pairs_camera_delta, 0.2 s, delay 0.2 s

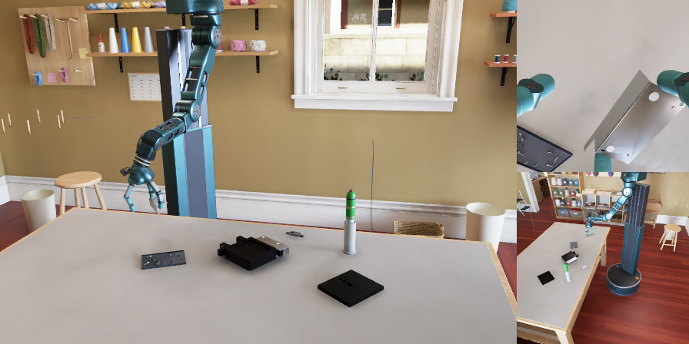R -418 118 1839, 14 92 36, 87 -29 40, 107, tips 0 -58 153, 56 32 153, -54 31 152. Base. Camera 1548, -3 -95 -30

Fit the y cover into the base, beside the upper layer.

position x=-1 y=+0 z=+0 grip=-2 thumb thumb_x=+0 thumb_y=+0 thumb_z=+0 index index_x=-1 index_y=-1 index_z=+0 middle middle_x=+1 middle_y=-1 middle_z=+0 | base forward=+7 left=+0 turn_left=+0.1
